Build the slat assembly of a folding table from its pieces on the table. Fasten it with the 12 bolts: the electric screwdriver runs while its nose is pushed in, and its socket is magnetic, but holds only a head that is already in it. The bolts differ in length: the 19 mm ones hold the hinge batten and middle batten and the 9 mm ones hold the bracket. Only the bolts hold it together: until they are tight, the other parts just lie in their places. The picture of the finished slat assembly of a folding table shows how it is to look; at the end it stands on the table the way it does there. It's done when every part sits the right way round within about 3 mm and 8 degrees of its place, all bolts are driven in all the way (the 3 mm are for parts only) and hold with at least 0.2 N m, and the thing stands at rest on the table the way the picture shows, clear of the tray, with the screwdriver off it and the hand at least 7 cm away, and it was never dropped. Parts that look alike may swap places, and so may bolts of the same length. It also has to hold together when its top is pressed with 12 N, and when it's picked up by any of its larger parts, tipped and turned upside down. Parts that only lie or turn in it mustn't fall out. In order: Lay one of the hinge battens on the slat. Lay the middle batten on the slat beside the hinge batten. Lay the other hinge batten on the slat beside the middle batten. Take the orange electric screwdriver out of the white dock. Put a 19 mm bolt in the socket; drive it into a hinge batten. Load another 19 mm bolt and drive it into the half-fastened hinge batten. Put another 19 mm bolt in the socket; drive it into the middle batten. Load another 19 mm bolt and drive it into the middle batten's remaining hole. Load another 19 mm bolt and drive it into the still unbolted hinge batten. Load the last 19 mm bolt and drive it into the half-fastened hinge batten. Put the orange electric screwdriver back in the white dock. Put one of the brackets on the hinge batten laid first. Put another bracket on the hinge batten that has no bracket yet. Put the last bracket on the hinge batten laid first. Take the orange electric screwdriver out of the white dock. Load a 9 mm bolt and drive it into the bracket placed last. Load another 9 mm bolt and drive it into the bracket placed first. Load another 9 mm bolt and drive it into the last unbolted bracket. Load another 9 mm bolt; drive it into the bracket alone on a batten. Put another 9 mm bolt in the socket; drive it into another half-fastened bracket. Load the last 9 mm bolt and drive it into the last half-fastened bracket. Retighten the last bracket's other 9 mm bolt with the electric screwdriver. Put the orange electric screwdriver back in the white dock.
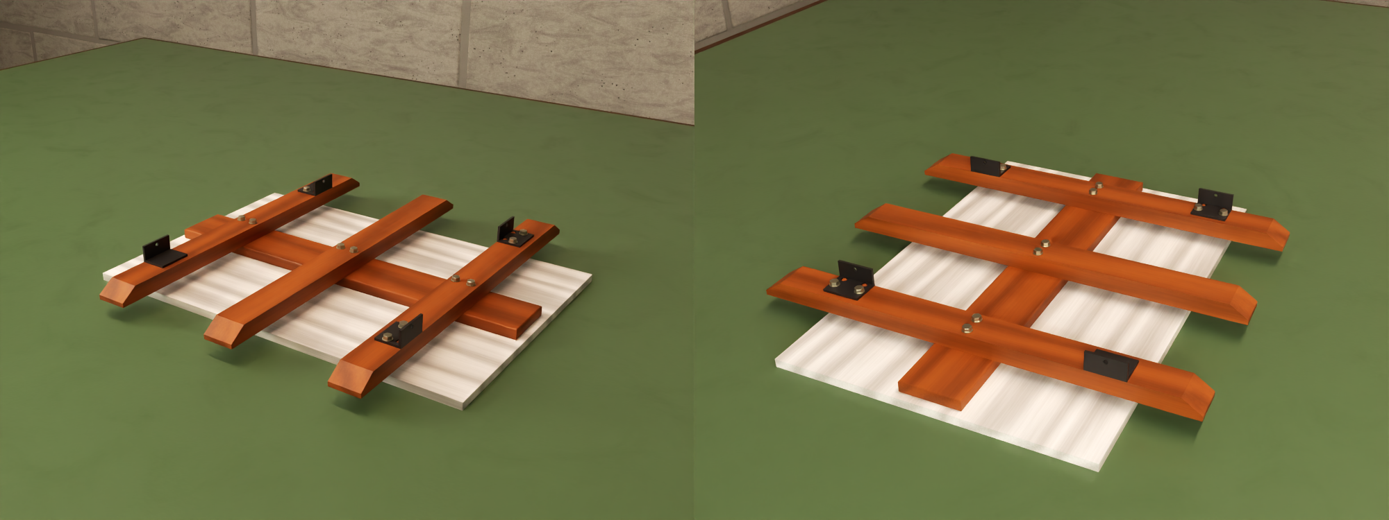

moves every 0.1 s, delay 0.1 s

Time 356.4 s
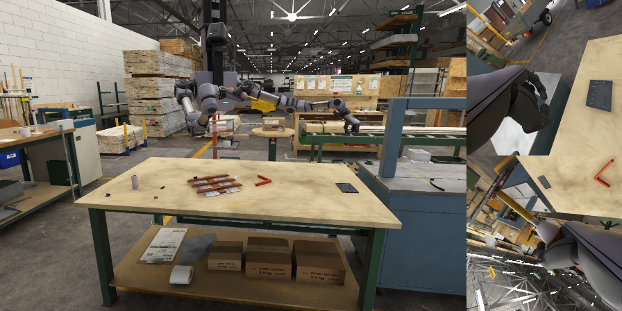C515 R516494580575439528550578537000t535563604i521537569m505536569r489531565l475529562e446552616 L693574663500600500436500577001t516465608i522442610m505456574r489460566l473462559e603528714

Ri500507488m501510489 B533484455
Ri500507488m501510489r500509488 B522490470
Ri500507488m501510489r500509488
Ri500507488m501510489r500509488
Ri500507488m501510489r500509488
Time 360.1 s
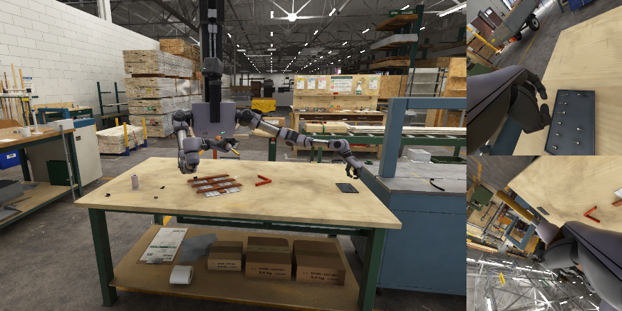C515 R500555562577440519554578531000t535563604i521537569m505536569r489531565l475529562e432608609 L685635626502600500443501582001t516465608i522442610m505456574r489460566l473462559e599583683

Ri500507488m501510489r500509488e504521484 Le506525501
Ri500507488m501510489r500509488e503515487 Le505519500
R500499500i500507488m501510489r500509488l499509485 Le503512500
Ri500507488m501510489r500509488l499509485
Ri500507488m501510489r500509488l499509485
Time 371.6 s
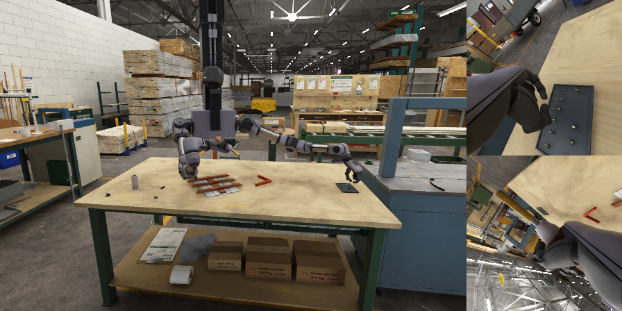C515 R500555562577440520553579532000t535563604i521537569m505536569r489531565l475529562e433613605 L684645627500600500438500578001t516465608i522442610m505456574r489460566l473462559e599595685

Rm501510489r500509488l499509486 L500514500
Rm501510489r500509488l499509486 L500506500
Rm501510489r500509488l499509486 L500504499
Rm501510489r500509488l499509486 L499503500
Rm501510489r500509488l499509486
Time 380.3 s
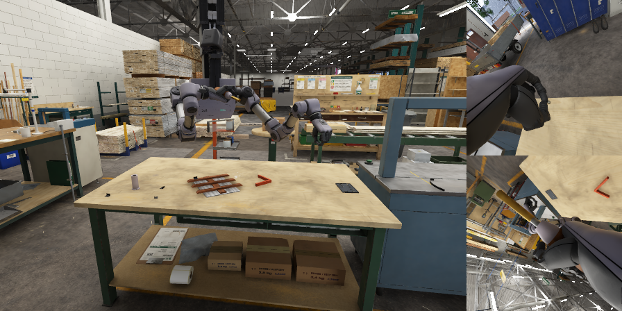C515 R500494562577440520553579532000t535563604i521537569m505536569r489531565l475529562e434555602 L608569571499600500461499592000t516459607i521448609m505456567r488459560l473461554e571564655

Ri500507488m501510489r500509488l499509486e497487513 Le492481510
Ri500507488m501510489r500509488l499509486e498490509 Le494487506
Ri500507488m501510489r500510488l499509486e499495505 Le497493503
Ri500507488m501510489r500510488l499509486e500497502 Lt502497499e498497501
Ri500507488m501510489r500510488l499509486 B499500501
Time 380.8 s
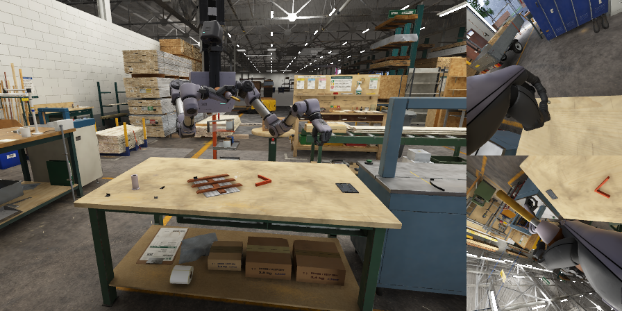C515 R500494562577440520553578531000t535563604i521537569m505536569r489531565l475529562e434553605 L608570571499600500461499592000t516459607i521448609m505456567r488459560l473461554e569561657

Ri500507488m501510489r500509488l499509486 B496498507
Ri500507488m501510489r500509488l499509486 B490494519
Ri500507488m501510489r500510488l499509486 B482488533
Ri500507488m501510489r500510488l499509486 B475483546
Ri500507488m501510489r500510488l499509486 B469479558
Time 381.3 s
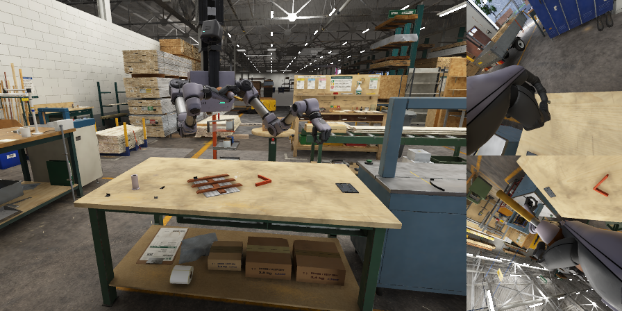C515 R503494567576440523552579534000t535563604i521537569m505536569r489531565l475529562e435552607 L610569580499600500456500590000t516459608i521448609m505456567r488459560l473461554e567560666

Ri500507488m501510489r500509488l499509486 B464475568
Ri500507488m501510489r500509488l499509486 B461472575
Ri500507488m501510489r500510488l499509486 B459471579
Ri500507488m501510489r500510488l499509486 B459470580
Ri500507488m501510489r500510488l499509486 B460471578
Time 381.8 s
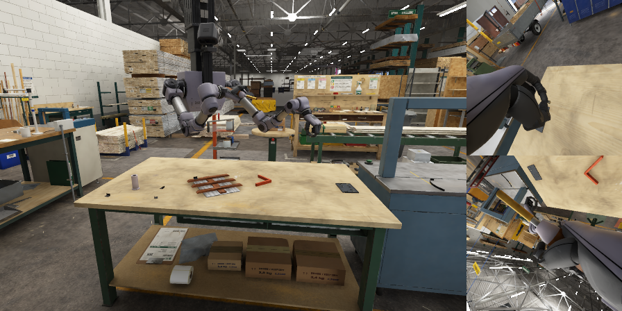C515 R515494594568440541542578545000t535563604i521537569m505536569r489531565l475529562e439552616 L615569633499600500436500577000t516459608i521448609m505456567r488459560l473461554e553560705

Ri500507488m501510489r500509488l499509486 B461472576
Ri500507488m501510489r500509488l499509486 B464475568
Ri500507488m501510489r500509488l499509486 L501499499t501497499 B469479558
Ri500507488m501510489r500510488l499509486 B475483547
Ri500507488m501510489r500510488l499509486 B482488535
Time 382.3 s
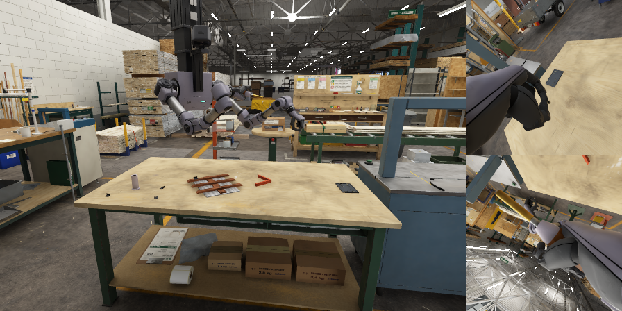C515 R519494624556439557529578555000t535563604i521537569m505536569r489531565l475529562e440552627 L607569687499600499419500558000t516459608i521448609m505456567r488459560l473461554e529560742

Ri500507488m501510489r500510488l499509486 B489493522
Ri500507488m501510489r500509488l499509486
Ri500507488m501510489r500509488l499509486 L501499499501500500500
Ri500507488m501510489r500509488l499509486
Ri500507488m501510489r500510488l499509486
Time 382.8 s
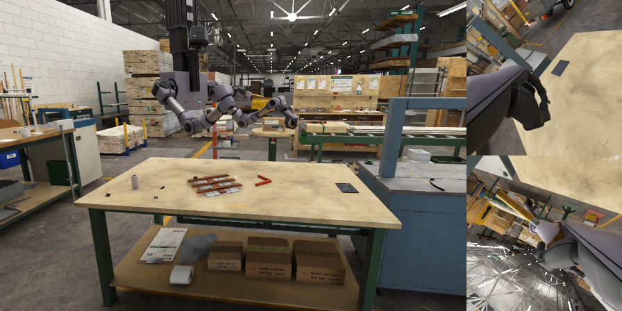C515 R519494633552440561525578557000t535563604i521537569m505536569r489531565l475529562e440552629 L602569702499600500415500552000t516459608i521448609m505456567r488459560l473461554e520560750

Ri500507488m501510489r500510488l499509486
Ri500507488m501510489r500510488l499509486
Ri500507488m501510489r500509488l499509486
Ri500507488m501510489r500509488l499509486
Ri500507488m501510489r500509488l499509486
Ri500507488m501510489r500510488l499509486
Ri500507488m501510489r500510488l499509486
Ri500507488m501510489r500510488l499509486
Ri500507488m501510489r500509488l499509486
Ri500507488m501510489r500509488l499509486
Ri500507488m501510489r500510488l499509486
R500502501500500501500i500507488m501510489r500510488l499509486 L498501498499500501500
R497515503502500503500i500507488m501510489r500510488l499509486 L491507492497501502500
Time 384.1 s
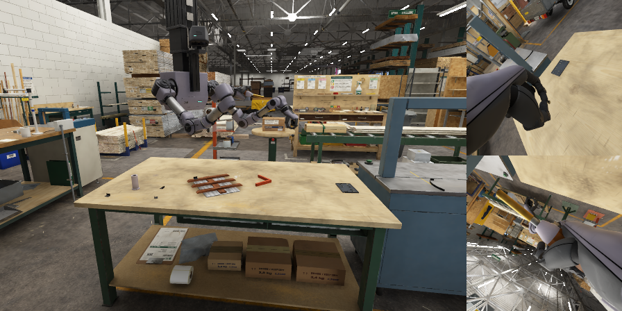C515 R519494633552440561525579556000t535563604i521537569m505536569r489531565l475529562e440552629 L602569702499600500415499552000t516459608i521448609m505456567r488459560l473461554e521560750

R495529505504500505500i500507488m501510489r500509488l499509486 L482513485494503504500
R493543507506500508500i500507488m501510489r500509488l499509486 L472521477490504507500
R492548509507500509500i500507488m501510489r500510488l499509486 L467524473488504509500
R492553510508500510500i500507488m501510489r500510488l499509486 L464526472488504510500
R491554511508499510500i500507488m501510489r500510488l499509486 L464525474488505509500
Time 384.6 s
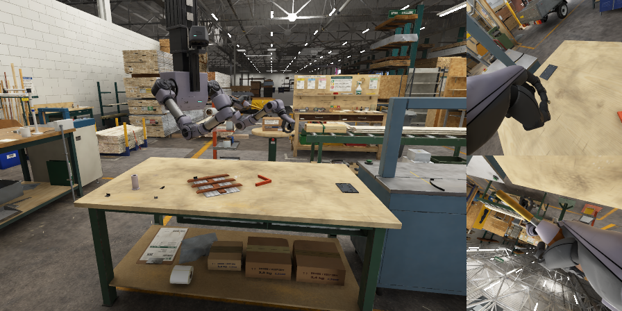C515 R517509635558440556518576563000t535563604i521537569m505536569r489531565l475529562e434562636 L592576692490599488417499556000t516459608i521448609m505456567r488459560l473461554e515565751

R491554511508499510500i500507488m501510489r500509488l499509486 L464525474487505509500
R491552512508500509500i500507488m501510489r500509488l499509486 L465525473487505509500
R491551512508500509500i500507488m501510489r500510488l499509486 L466526471487505510500
R490550512507500510500i500507488m501510489r500510488l499509486 L467526471487505509500
R490549510507499510500i500507488m501510489r500510488l499509486 L467526472487504509500
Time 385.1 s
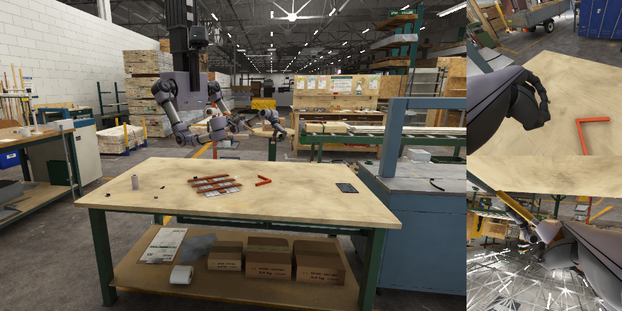C515 R513537641567442547507567574000t535563604i521537569m505536569r489531565l475529562e422574648 L573589678473591469423499564000t516459608i521448609m505456567r488459560l473461554e504573752

R489551510508499510500i500507488m501510489r500509488l499509486 L465527472487504509500
R489551510508500510500i500507488m501510489r500509488l499509486 L464529473488504509500
R489550510507500510500i500507488m501510489r500510488l499509486 L465528473488505509500
R490550510507500510500i500507488m501510489r500510488l499509486 L465526471488505509500
R493549510507500510500i500507488m501510489r500510488l499509486 L465523468487505509500
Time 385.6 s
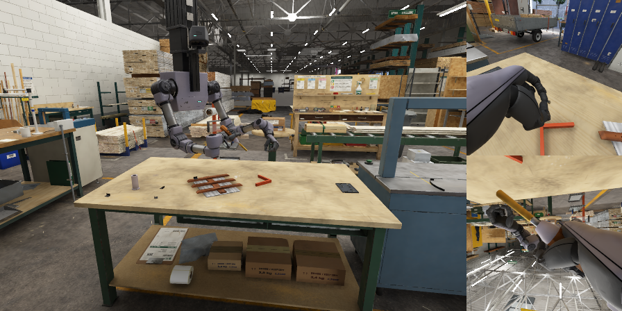C515 R507566646576448539495555583000t535563604i521537569m505536569r489531565l475529562e409581658 L553604661455575452429502570000t516459608i521448609m505456567r488459560l473461554e490579747

R500542507505500507500i500507488m501510489r500509488l499509487 L465523468487504509500
R507532502503500505500i500507488m501510489r500509488l499509487 L466523470487504509500
R507516500i500507488m501510489r500509488l499509486 L467523469488504509500
Ri500507488m501510489r500510488l499509486 L466523468488505509500
Ri500507488m501510489r500510488l499509486 L463525468488505509500
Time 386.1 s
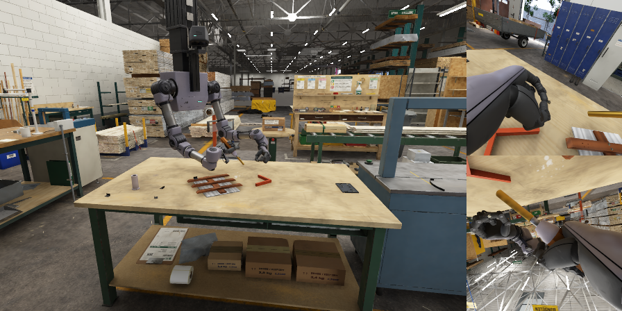C515 R507582648581452535491548587000t535563604i521537569m505536569r489531565l475529562e409581659 L537614646442557442433507574000t516459608i521448609m505456567r488459560l473461554e483581740

R500499499i500507488m501510489r500509488l499509486 L464523473488504508500
Ri500507488m501510489r500509488l499509486 L468509484492503506500
Ri500507488m501510489r500509488l499509486 L476495496496501503500
Ri500507488m501510489r500510488l499509486 L486493501
Ri500507488m501510489r500510488l499509486 L495497501499500501500
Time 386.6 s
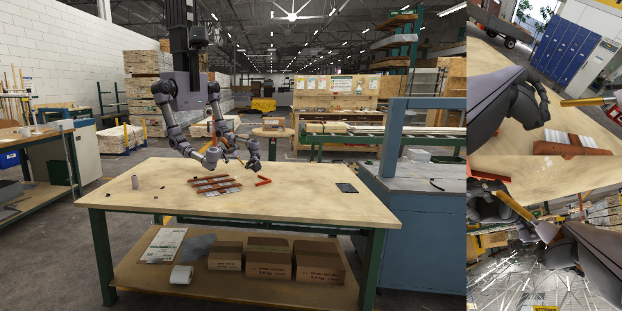C515 R507582648581453535491549587000t535563604i521537569m505536569r489531565l475529562e409581659 L519620635432540438437512577000t516459608i521448609m505456567r488459560l473461554e478581734

Ri500507488m501510489r500509488l499509486
Ri500507488m501510489r500509488l499509486
R501500500i500507488m501510489r500509488l499509486
Ri500507488m501510489r500510488l499509486
Ri500507488m501510489r500510488l499509486
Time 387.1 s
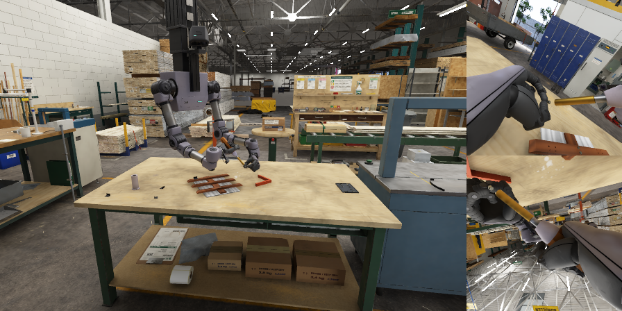C515 R507583648581453535491549587000t535563604i521537569m505536569r489531565l475529562e409581659 L518619635432539438437512577000t516459608i521448609m505456567r488459560l473461554e477581734

Ri500507488m501510489r500509488l499509486
Ri500507488m501510489r500509488l499509486
R500499500i500507488m501510489r500509488l499509486
Ri500507488m501510489r500510488l499509486
Ri500507488m501510489r500510488l499509486
Ri500507488m501510489r500509488l499509486
Ri500507488m501510489r500509488l499509486
Ri500507488m501510489r500509488l499509486
Ri500507488m501510489r500510488l499509486
Ri500507488m501510489r500510488l499509486
Ri500507488m501510489r500509488l499509486
Ri500507488m501510489r500509488l499509486
Ri500507488m501510489r500509488l499509486
Ri500507488m501510489r500510488l499509486
Ri500507488m501510489r500510488l499509486
Ri500507488m501510489r500510488l499509486
Ri500507488m501510489r500509488l499509486
Ri500507488m501510489r500509488l499509486
Ri500507488m501510489r500509488l499509486
Ri500507488m501510489r500510488l499509486
Ri500507488m501510489r500510488l499509486
Ri500507488m501510489r500510488l499509486
Ri500507488m501510489r500509488l499509486
Ri500507488m501510489r500509488l499509486
Ri500507488m501510489r500510488l499509486
Ri500507488m501510489r500510488l499509486
Ri500507488m501510489r500510488l499509486
Ri500507488m501510489r500509488l499509486
Ri500507488m501510489r500509488l499509486
Ri500507488m501510489r500510488l499509486
Ri500507488m501510489r500510488l499509486
Ri500507488m501510489r500510488l499509486
Ri500507488m501510489r500509488l499509486
Ri500507488m501510489r500509488l499509486
Ri500507488m501510489r500510488l499509486
Ri500507488m501510489r500510488l499509486
Ri500507488m501510489r500510488l499509486 L499500499494500498500
Ri500507488m501510489r500509488l499509486 L498499499484499495500
Ri500507488m501510489r500509488l499509486 L497499500477498493500
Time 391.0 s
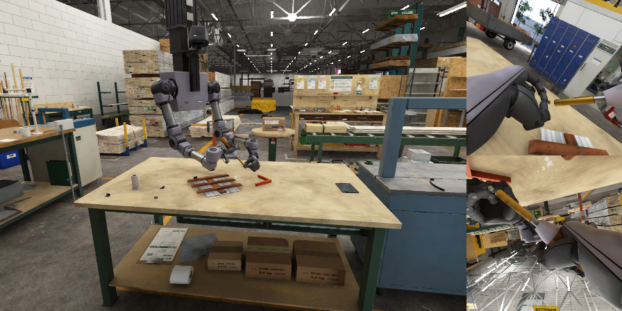C515 R507582648581453535491549587000t535563604i521537569m505536569r489531565l475529562e409581659 L518619635432538437437515576000t516459608i521448609m505456567r488459560l473461554e477581735

Ri500507488m501510489r500510488l499509486 L497498501475497492500
Ri500507488m501510489r500510488l499509486 L499498500481497494500
Ri500507488m501510489r500510488l499509486 L500499500490498497500
Ri500507488m501510489r500509488l499509486 L500499500497500500500
Ri500507488m501510489r500509488l499509486
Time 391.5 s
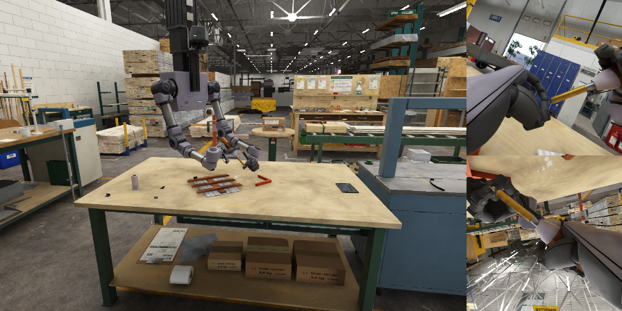C515 R507582648581453535491549587000t535563604i521537569m505536569r489531565l475529562e409581659 L517618634438522424438545564000t516459608i521448609m505456567r488459560l473461554e483580735

Ri500507488m501510489r500510488l499509486
Ri500507488m501510489r500510488l499509486
Ri500507488m501510489r500510488l499509486
Ri500507488m501510489r500509488l499509486
Ri500507488m501510489r500509488l499509486
Ri500507488m501510489r500510488l499509486
Ri500507488m501510489r500510488l499509486
Ri500507488m501510489r500510488l499509486 L500499500
Ri500507488m501510489r500509488l499509486 L498496501
Ri500507488m501510489r500509488l499509486 L497495502
Ri500507488m501510489r500510488l499509485
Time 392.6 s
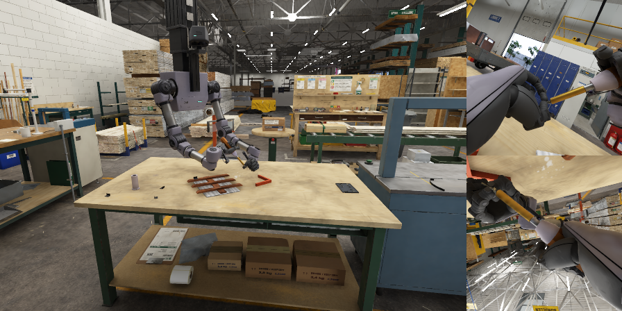C515 R507582648581453535491549587000t535563604i521537569m505536569r489531565l475529562e409581659 L517617635438521425438545564000t516459608i521448609m505456567r488459560l473461554e483580736

Ri500507488m501510489r500510488l499509485 L500498499
Ri500507488m501510489r500510488l499509485 L501497498
Ri500507488m501510489r500510488l499509486 L501498498501500502500
Ri500507488m501510489r500510488l499509486 L500500500505498507500
Ri500507488m501510489r500510488l499509486 L499502502508496512500
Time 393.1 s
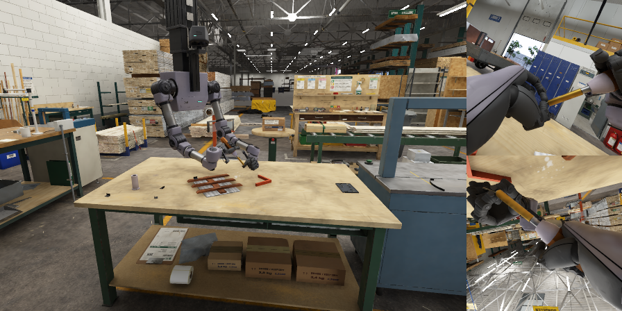C515 R507582648581453535491549587000t535563604i521537569m505536569r489531565l475529562e409581659 L516616635438521425437544564000t516459608i521448609m505456567r488459560l473461554e482580736

Ri500507488m501510489r500510488l499509486 L498502503510495514500
Ri500507488m501510489r500510488l499509486 L499502502509495513500
Ri500507488m501510489r500510488l499509486
Ri500507488m501510489r500510488l499509486 L501500500
Ri500507488m501510489r500510488l499509486 L502502500
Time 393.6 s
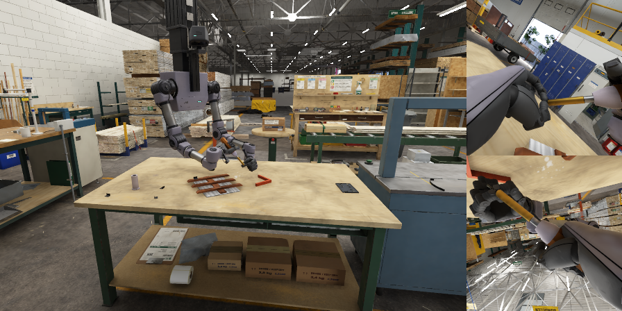C515 R507582648581453535491549587000t535563604i521537569m505536569r489531565l475529562e409581659 L516617635439519423426522564000t516459608i521448609m505456567r488459560l473461554e474583739

Ri500507488m501510489r500510488l499509486 L502503500
Ri500507488m501510489r500510488l499509486 L502502500
Ri500507488m501510489r500510488l499509486
R500499500500500501500i500507488m501510489r500510488l499509486 Li500503498
Ri500507488m501510489r500510488l499509486
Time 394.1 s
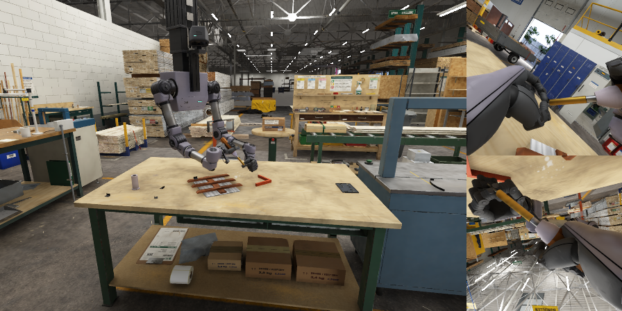C515 R507582648581452535491549587000t535563604i521537569m505536569r489531565l475529562e409581659 L517617635439519423426522564000t516459608i521448609m505456567r488459560l473461554e475582739

Ri500507488m501510489r500510488l499509486
Ri500507488m501510489r500510488l499509486
R501499500i500507488m501510489r500510488l499509486
R501500500i500507488m501510489r500510488l499509486 L501501499502501500500
R503501499i500507488m501510489r500510488l499509486 L503503498507504498500
R503502499i500507488m501510489r500510488l499509486 L506505497511507496500
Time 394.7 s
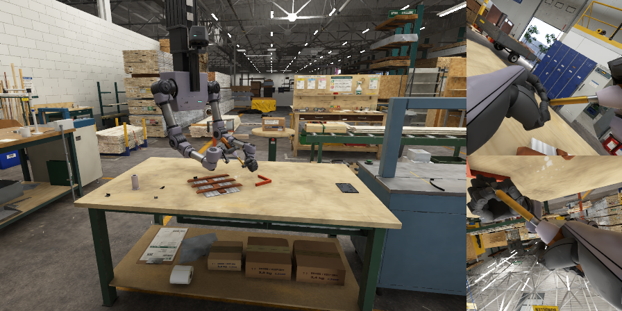C515 R507583648581453535491548587000t535563604i521537569m505536569r489531565l475529562e409581659 L517618635438521424427521565000t516459608i521448609m505456567r488459560l473461554e475582739

R503501499i500507488m501510489r500510488l499509486 L506504496514509494500
Ri500507488m501510489r500510488l499509486 L504503497514509495500
Ri500507488m501510489r500510488l499509486 L501501498509505497500
Ri500507488m501510489r500510488l499509486 L501501499504502498500
Ri500507488m501510489r500510488l499509486 L500500500501500499500
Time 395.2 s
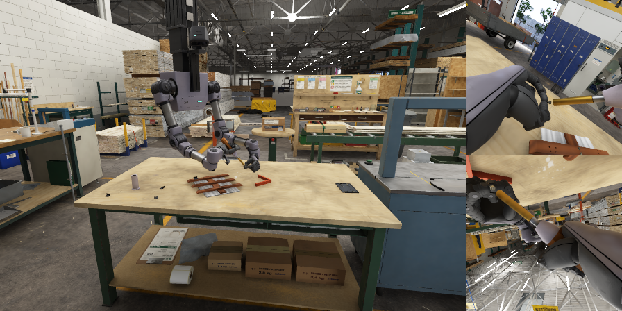C515 R508583648581452535491549587000t535563604i521537569m505536569r489531565l475529562e410580658 L518620635432538437437512576000t516459608i521448609m505456567r488459560l473461554e477581734

Ri500507488m501510489r500510488l499509486
Ri500507488m501510489r500510488l499509486
Ri500507488m501510489r500510488l499509486
Ri500507488m501510489r500510488l499509486 L500501500
Ri500507488m501510489r500510488l499509486
Ri500507488m501510489r500510488l499509486 L500500500
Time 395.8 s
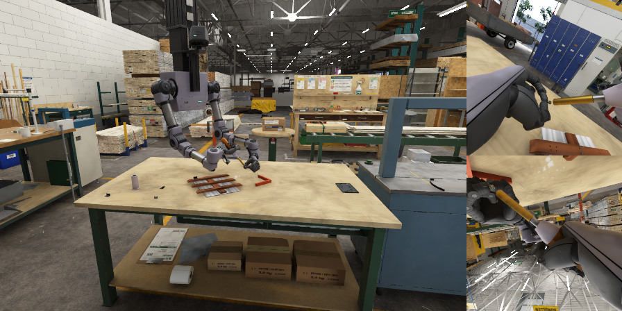C515 R508583648581453535491548587000t535563604i521537569m505536569r489531565l475529562e410580658 L518620635432539438437512576000t516459608i521448609m505456567r488459560l473461554e477581734

Ri500507488m501510489r500510488l499509486
Ri500507488m501510489r500510488l499509486
Ri500507488m501510489r500510488l499509486
Ri500507488m501510489r500510488l499509486
Ri500507488m501510489r500510488l499509486
Ri500507488m501510489r500510488l499509486
Ri500507488m501510489r500510488l499509486
Ri500507488m501510489r500510488l499509486
Ri500507488m501510489r500510488l499509486
Ri500507488m501510489r500510488l499509486
Ri500507488m501510489r500510488l499509486
Ri500507488m501510489r500510488l499509486
Ri500507488m501510489r500510488l499509486
Ri500507488m501510489r500510488l499509486
Ri500507488m501510489r500510488l499509486
Ri500507488m501510489r500510488l499509486
Ri500507488m501510489r500510488l499509486
Ri500507488m501510489r500510488l499509486
Ri500507488m501510489r500510488l499509486
Ri500507488m501510489r500510488l499509486
Ri500507488m501510489r500510488l499509486
Ri500507488m501510489r500510488l499509486
Ri500507488m501510489r500510488l499509486
Ri500507488m501510489r500510488l499509486
Ri500507488m501510489r500510488l499509486
Ri500507488m501510489r500510488l499509486
Ri500507488m501510489r500510488l499509486
Ri500507488m501510489r500510488l499509486
Ri500507488m501510489r500510488l499509486
Ri500507488m501510489r500510488l499509486
Ri500507489m501510489r500510488l499509486
Ri500507489m501510489r500510488l499509486
Ri500507488m501510489r500510488l499509486
Ri500507488m501510489r500510488l499509486
Ri500507488m501510489r500510488l499509486
R501499498502503501500i500507489m501510489r500510488l499509486 L499500500501494501500
R501498496506508500500i500507489m501510489r500510488l499509486 L498501500502485503500
R500498496509511498500i500507488m501510489r500510488l499509486 L495502501503478504500
R500499495510512497500i500507488m501510489r500510488l499509486 L495502502503475505500
